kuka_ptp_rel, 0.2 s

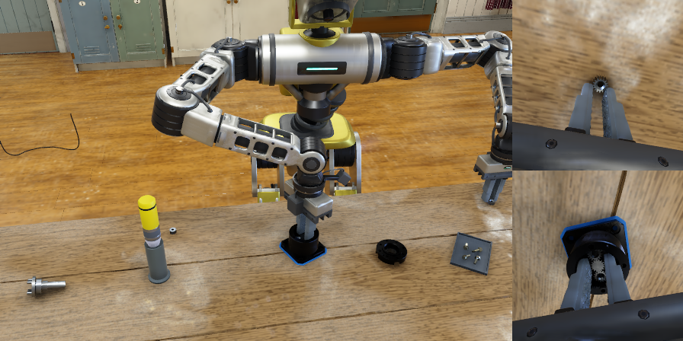R joints 92 24 -108 109 -93 73 -37, 374 -56 811, -1 0 -100, 85 53 0, 17. L joints 97 115 -120 125 -106 73 20, 214 456 776, 0 0 -100, 11 -99 0, 13. Torso joints 346. Base. Camera 1177 -194 1535, -82 3 -57, 3 100 0

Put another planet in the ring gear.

R: PTP_REL {A1 0.12, A2 0.05, A3 0.09, A4 0.09, A5 0.10, A6 0.12, A7 0.00}
L: PTP_REL {A1 -0.04, A2 0.32, A3 0.90, A4 0.33, A5 0.42, A6 0.77, A7 -0.15}
L: GRIP(8.4)
